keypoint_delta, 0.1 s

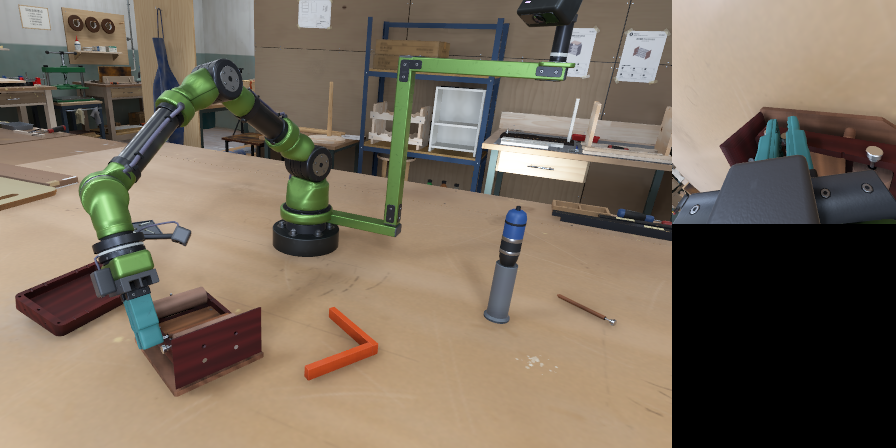R -252 392 546, 35 87 -34, -58 49 66, 11. Camera 450, 2 35 94, 100 -5 0

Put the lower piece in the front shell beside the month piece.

R500500500510493492493508511
